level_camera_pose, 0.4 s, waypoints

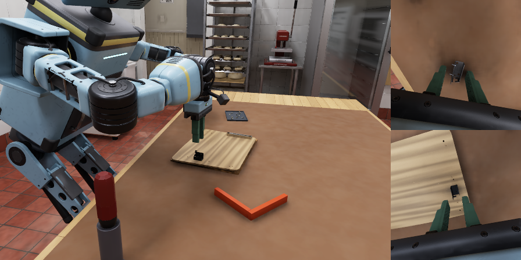R 14 333 841, 0 100 -1, -39 -1 -92, 26. L 18 408 1278, -1 100 0, 75 1 -66, 39. Base. Camera 426, 1 35 94, 100 -2 0
R504583460500600499461499408026 L504602570499600500575501434039 B500500500

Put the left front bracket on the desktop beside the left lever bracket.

L504603570499600500575500434036
